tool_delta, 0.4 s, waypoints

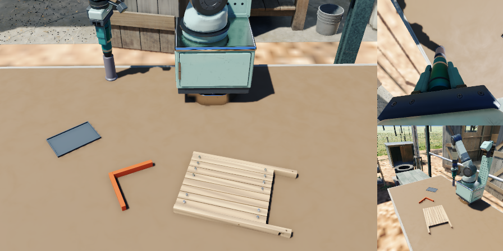R -301 743 1289, 0 100 0, -21 0 -98, 37. Camera 915, 0 67 74, 100 0 0

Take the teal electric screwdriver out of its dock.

R501500452500500500463
